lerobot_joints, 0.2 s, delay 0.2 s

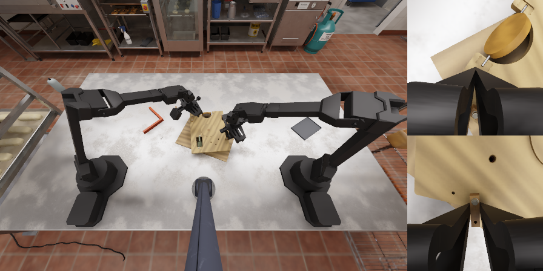R joints 61 14 107 2 59 -53, 244 -129 808, -2 2 -100, 92 39 -1, 8. L joints 51 31 82 0 48 -1, 403 39 809, 21 -27 -94, -79 -61 0, 0. Head 0 60. Camera -93 0 1412, 50 0 -87, 0 -100 0
{"right_j1.pos": 60.9, "right_j2.pos": 13.6, "right_j3.pos": 107.3, "right_j4.pos": 1.9, "right_j5.pos": 58.6, "right_j6.pos": -53.0, "right_grip.pos": 13, "left_j1.pos": 51.4, "left_j2.pos": 30.8, "left_j3.pos": 81.6, "left_j4.pos": 0.5, "left_j5.pos": 47.8, "left_j6.pos": -1.2, "left_grip.pos": 0, "pan.pos": 0.0, "tilt.pos": 59.9}

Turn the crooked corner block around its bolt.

{"right_j1.pos": 60.9, "right_j2.pos": 13.6, "right_j3.pos": 107.3, "right_j4.pos": 1.9, "right_j5.pos": 58.6, "right_j6.pos": -52.9, "right_grip.pos": 0, "left_j1.pos": 51.4, "left_j2.pos": 30.8, "left_j3.pos": 81.6, "left_j4.pos": 0.4, "left_j5.pos": 47.8, "left_j6.pos": -1.2, "left_grip.pos": 1, "pan.pos": 0.0, "tilt.pos": 59.9}
